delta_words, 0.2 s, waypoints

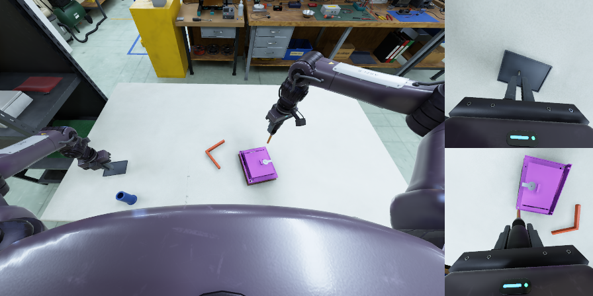R 232 535 409, -1 100 3, -89 0 -46, 34. L -585 717 292, 1 100 0, 92 -1 39, 10. Base. Head 0 60. Camera 756, 0 87 50, 100 0 0

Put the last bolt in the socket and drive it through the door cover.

R up 1 tipaway 0 close 34 L left 1 down 4 near 1 tipaway 0 open 1 B500499500 E500500
